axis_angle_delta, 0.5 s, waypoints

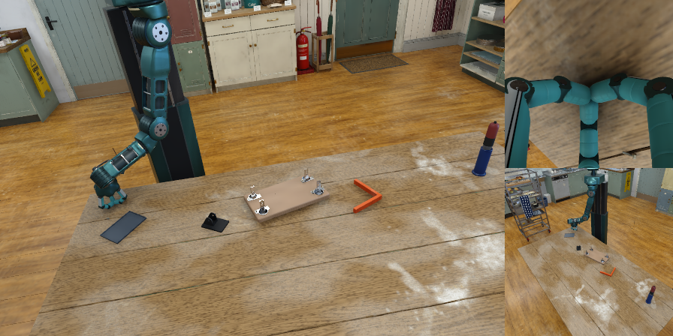R 44 -334 0, -24 -1 -97, 97 1 -24, 1, tips 0 -7 134, 8 5 136, -8 5 136. Base. Camera 1337 -311 870, -74 37 -56, 51 85 -11

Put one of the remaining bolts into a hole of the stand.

position: 0.1 0.0 0.7; rotation: 0.39 0.02 0.92 1.0; gripper: 0.1; thumb: 0.0 0.0 0.1; index: -0.4 -0.2 -0.3; middle: 0.4 -0.2 -0.3
base: 0.0 0.0 0.0
